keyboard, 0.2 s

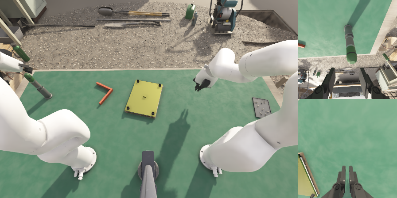R 303 697 539, -17 98 8, 91 19 -37, 8. L -650 539 532, -3 89 45, -100 -4 3, 55. Camera 795, 0 84 55, 100 0 0

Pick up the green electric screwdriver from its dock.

R> d45 s13 k1 e10 j2 L> a10 f1 w2 i1 q4 l2
